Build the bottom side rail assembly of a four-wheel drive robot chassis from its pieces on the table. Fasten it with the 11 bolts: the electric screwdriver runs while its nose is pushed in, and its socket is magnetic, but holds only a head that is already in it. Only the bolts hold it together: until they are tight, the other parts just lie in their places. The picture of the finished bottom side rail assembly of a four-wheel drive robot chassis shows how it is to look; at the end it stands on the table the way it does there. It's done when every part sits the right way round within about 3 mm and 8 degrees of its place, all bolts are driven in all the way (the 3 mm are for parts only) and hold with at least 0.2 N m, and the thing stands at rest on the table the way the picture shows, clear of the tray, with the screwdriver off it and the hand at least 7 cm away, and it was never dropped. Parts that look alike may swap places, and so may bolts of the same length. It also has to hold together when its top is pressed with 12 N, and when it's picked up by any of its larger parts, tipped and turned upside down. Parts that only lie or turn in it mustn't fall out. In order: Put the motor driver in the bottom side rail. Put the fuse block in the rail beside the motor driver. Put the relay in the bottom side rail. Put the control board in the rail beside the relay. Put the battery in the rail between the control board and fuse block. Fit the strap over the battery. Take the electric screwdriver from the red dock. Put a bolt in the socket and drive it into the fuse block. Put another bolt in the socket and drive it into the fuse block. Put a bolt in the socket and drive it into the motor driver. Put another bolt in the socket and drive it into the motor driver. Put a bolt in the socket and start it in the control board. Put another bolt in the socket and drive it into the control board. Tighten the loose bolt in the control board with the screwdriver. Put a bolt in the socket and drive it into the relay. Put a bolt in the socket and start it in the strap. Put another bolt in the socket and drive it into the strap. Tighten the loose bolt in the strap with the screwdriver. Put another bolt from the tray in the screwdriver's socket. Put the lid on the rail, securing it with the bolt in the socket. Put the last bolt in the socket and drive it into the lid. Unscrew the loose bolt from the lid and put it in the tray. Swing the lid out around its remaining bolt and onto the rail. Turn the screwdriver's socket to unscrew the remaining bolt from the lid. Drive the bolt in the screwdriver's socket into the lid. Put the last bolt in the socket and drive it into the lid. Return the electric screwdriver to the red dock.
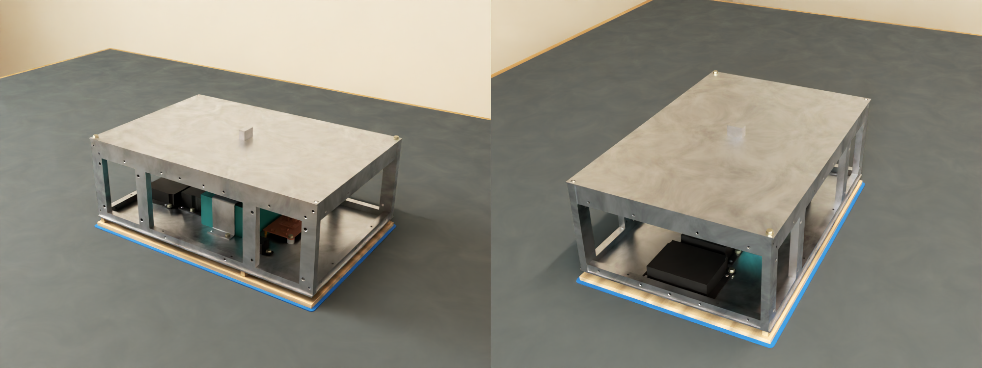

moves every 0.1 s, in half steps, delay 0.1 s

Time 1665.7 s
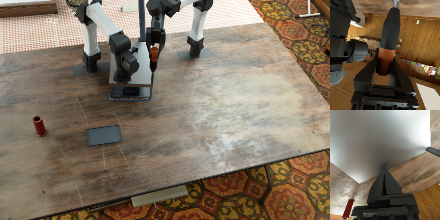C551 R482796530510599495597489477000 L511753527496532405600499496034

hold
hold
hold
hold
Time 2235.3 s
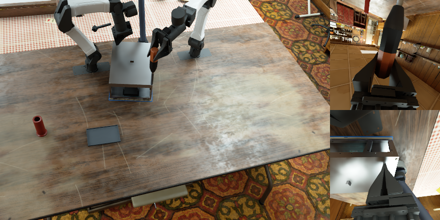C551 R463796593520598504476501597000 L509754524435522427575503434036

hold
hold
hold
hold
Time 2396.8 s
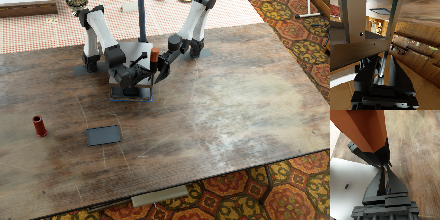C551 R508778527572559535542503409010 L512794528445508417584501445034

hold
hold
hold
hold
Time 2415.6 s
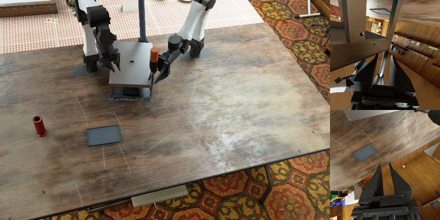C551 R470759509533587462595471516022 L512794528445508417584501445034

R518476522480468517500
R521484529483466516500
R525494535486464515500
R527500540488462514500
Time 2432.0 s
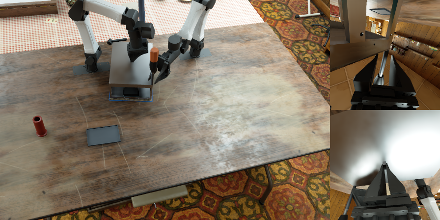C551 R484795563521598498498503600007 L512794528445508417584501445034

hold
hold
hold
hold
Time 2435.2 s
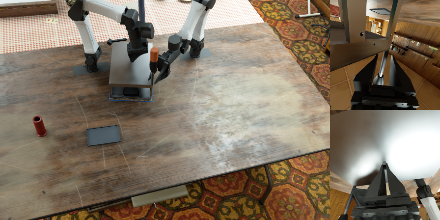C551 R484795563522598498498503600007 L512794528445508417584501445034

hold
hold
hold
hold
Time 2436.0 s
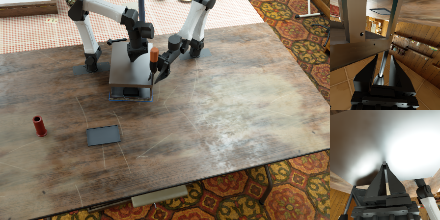C551 R484795563522598498498503600007 L512794528445508417584501445034

hold
hold
hold
hold
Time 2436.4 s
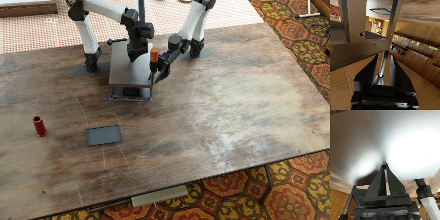C551 R484795563522598498498503600007 L512794528445508417584501445034

hold
hold
hold
hold
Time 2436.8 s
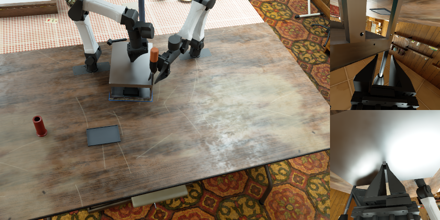C551 R484795563522598498498503600007 L512794528445508417584501445034

hold
hold
hold
hold
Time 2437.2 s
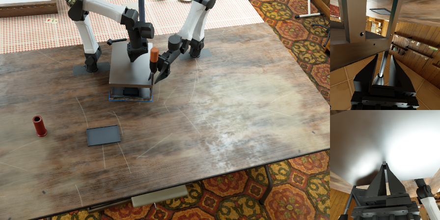C551 R484795563522598498498503600007 L512794528445508417584501445034

hold
hold
hold
hold
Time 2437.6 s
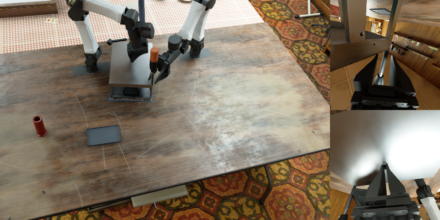C551 R484795563522598498498503600007 L512794528445508417584501445034

hold
hold
hold
hold
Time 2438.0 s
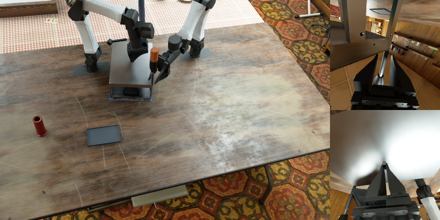C551 R484795563522598498498503600007 L512794528445508417584501445034

hold
hold
hold
hold
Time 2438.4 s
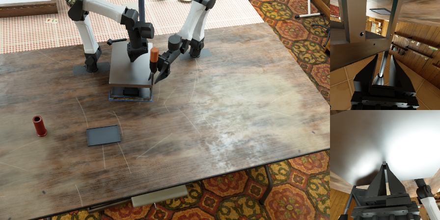C551 R484795563522598498498503600007 L512794528445508417584501445034

hold
hold
hold
hold
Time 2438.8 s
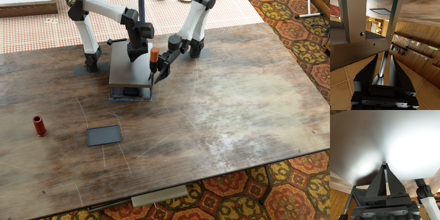C551 R484795563522598498498503600007 L512794528445508417584501445034

hold
hold
hold
L500496500
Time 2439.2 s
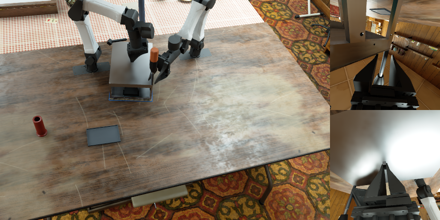C551 R484795563522598498498503600007 L512794528445508417584501445034

L500494500500500500466
hold
L500498500
hold
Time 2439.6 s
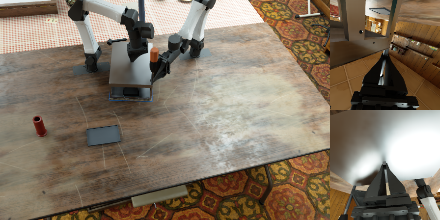C551 R484795563522598498498503600007 L512794528446508417584501445010

hold
hold
hold
hold
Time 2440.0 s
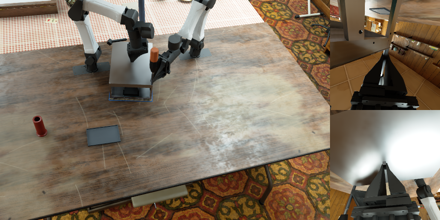C551 R484795563522598498498503600007 L512793528445508417584501445009

hold
hold
hold
hold
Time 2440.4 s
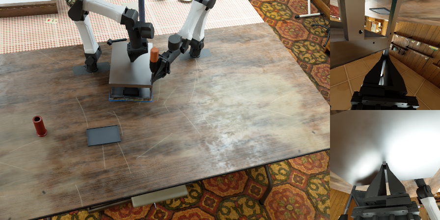C551 R484795563522598498498503600007 L512793528445508417584501445009

hold
hold
hold
hold
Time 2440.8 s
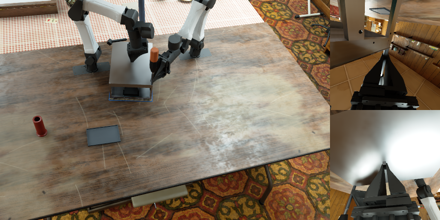C551 R484795563522598498498503600007 L512793528445508417584501445009

hold
hold
hold
hold
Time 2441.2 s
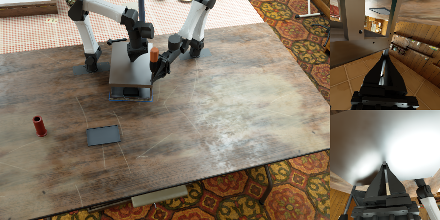C551 R484795563522598498498503600007 L512793528445508417584501445009

hold
hold
hold
hold
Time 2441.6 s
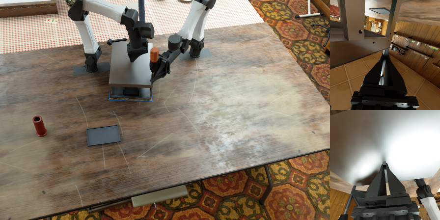C551 R484795563522598498498503600007 L512793528445508417584501445009

hold
hold
hold
hold
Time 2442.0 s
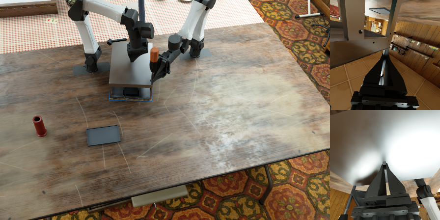C551 R484795563522598498498503600007 L512793528445508417584501445009

hold
hold
hold
hold
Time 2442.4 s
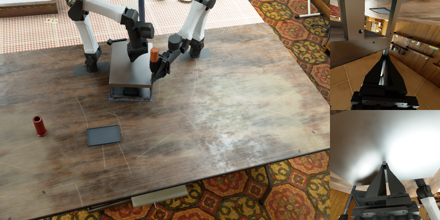C551 R484795563522598498498503600007 L512793528445508417584501445009

hold
hold
hold
hold
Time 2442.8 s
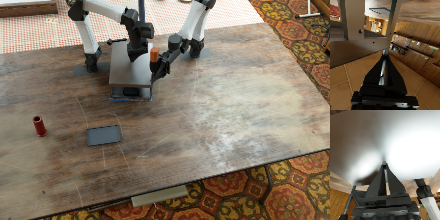C551 R484795563522598498498503600007 L512793528445508417584501445009

R502500505 L498490499498500504500
R503498504 L496480496495500506500
R505496503501500498500 L496478494
R505496503502500496500
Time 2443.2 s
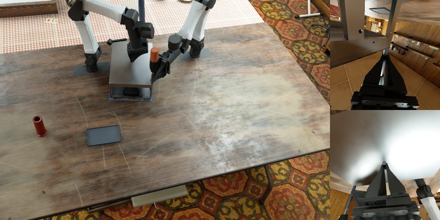C551 R484795563522598498498503600007 L512793528445508417584501445009

R508494502 L496478496
R510494503501500494500
L496478496492500507500
R511494501
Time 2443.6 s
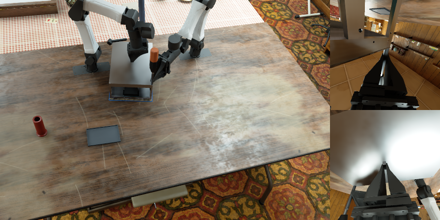C551 R484795563521598498498503600007 L512793528445508417584501445009

hold
hold
hold
hold
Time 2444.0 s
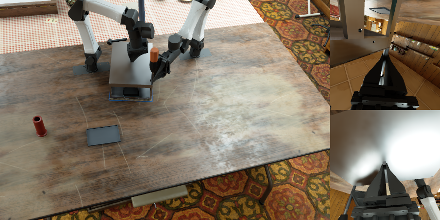C551 R484795563521598498498503600007 L512793528445508417584501445009

hold
hold
hold
hold
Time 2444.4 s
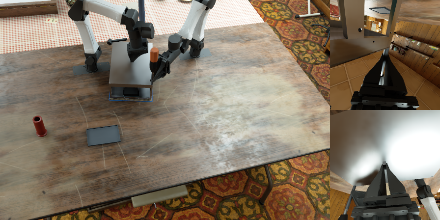C551 R484795563521598498498503600007 L512793528445508417584501445009

hold
L496470494491500509500
R513492502 L495462493487500512500
L494460495
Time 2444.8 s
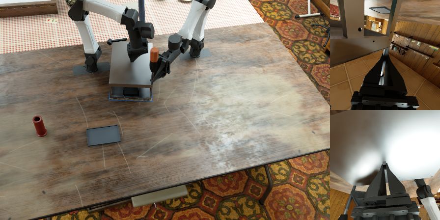C551 R484795563521598498498503600007 L512793528445507417584501445009

R513490500499500493500 L495460493
hold
hold
hold
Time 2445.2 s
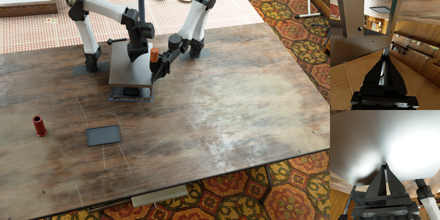C551 R484795563521598498498503600007 L512793528445507417584501445009

hold
hold
hold
hold
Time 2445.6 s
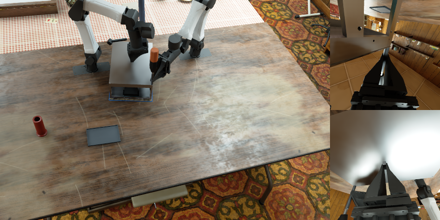C551 R484795563521598497498503600007 L512793528445507417584501445009

hold
hold
hold
L494464495488500510500
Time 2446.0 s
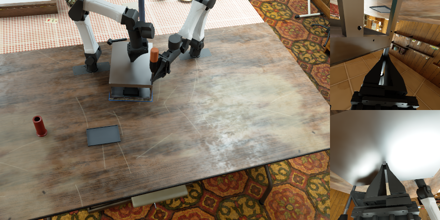C551 R484795563521598497498503600007 L512792528445507417584501445009

hold
hold
hold
hold
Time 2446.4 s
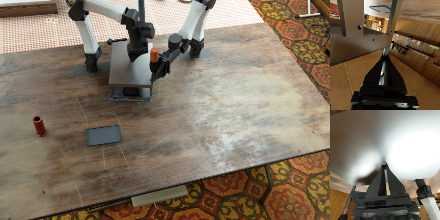C551 R484795563521598497498503600007 L512792528445507417584501445009

hold
hold
L496466494
hold
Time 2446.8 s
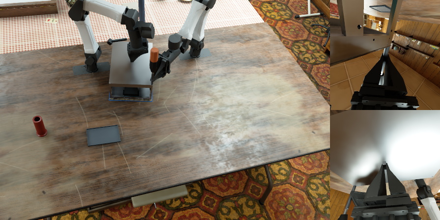C551 R484795563521598497498503600007 L512792527445506417584501445009

hold
hold
hold
hold
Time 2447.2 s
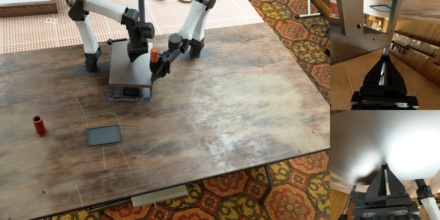C551 R484795563521598497498503600007 L512792527445506417584501445009

hold
hold
hold
hold
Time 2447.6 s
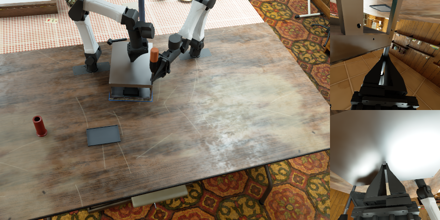C551 R484795563521598497498503600007 L512792527445506417584501445009

hold
hold
hold
hold
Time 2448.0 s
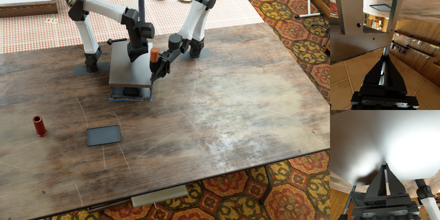C551 R484795563521598497498503600007 L512792527445506417583501445009

hold
hold
hold
hold
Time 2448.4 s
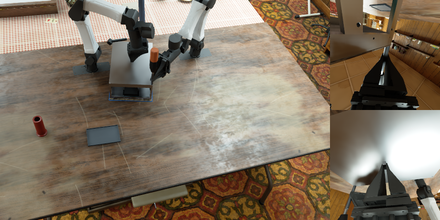C551 R484795563521598497498503600007 L512792527445505417583501445009

hold
hold
hold
hold
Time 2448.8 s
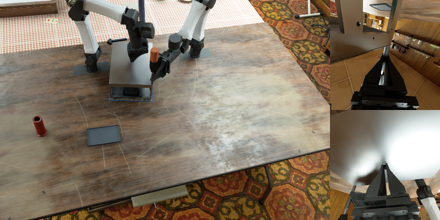C551 R484795563521598497498503600007 L512791527445505417583501445009

hold
hold
hold
hold
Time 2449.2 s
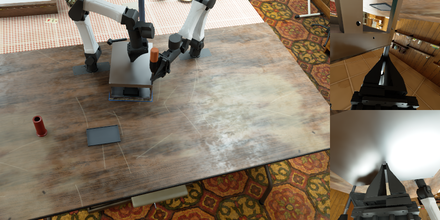C551 R484795563521598497498503600007 L512791527445505417583501445009

hold
hold
hold
hold
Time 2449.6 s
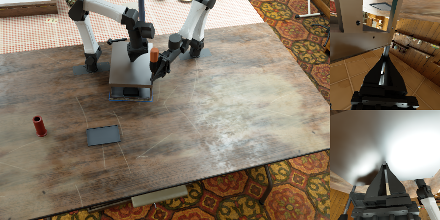C551 R484795563521598497498503600007 L512791527445505417583501445009

hold
hold
hold
hold
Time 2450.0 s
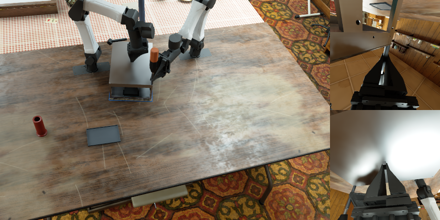C551 R484795563521598497498503600007 L512791527445504417583501445009

hold
hold
hold
hold
